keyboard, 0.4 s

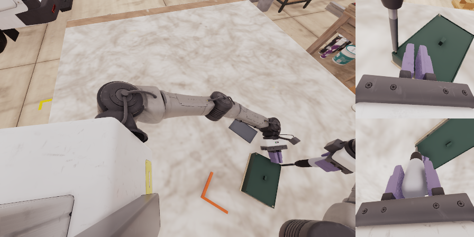R 524 441 37, 11 98 -18, -82 -1 -57, 34. L 484 615 61, 10 27 -96, -99 0 -10, 8. Base. Camera 1457, 0 91 42, 100 0 0

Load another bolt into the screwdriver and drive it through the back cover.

R> a1 f6 x21 L> f6
